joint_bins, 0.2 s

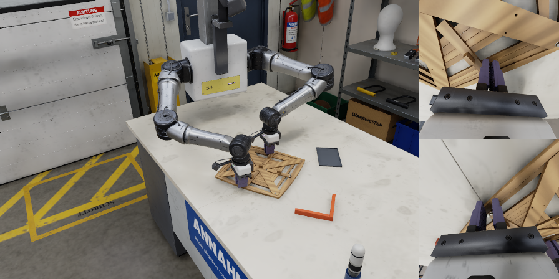R joints 74 23 -84 73 -103 85 -37, 617 -126 27, 0 0 -100, -100 5 0, 16. L joints 88 29 -108 110 82 -73 -11, 451 88 27, -1 0 -100, -100 6 1, 5. Torso joints 228. Base. Camera 1651 -568 896, -82 26 -51, 33 94 -6

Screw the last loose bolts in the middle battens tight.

128 128 128 128 128 128 128 43 128 128 128 129 127 129 119 16 128 128 128 128
